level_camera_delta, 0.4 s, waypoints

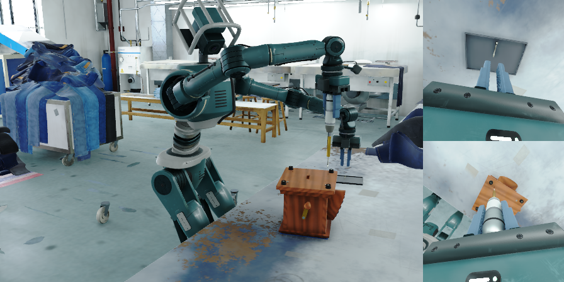R 379 256 1389, 4 100 2, 43 0 -90, 31. L 558 548 1799, 0 100 0, 92 0 -40, 14. Base. Camera 623, 0 24 97, 100 2 0

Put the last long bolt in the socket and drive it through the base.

R500499500500500500469 L501516502500499500497 B500500500
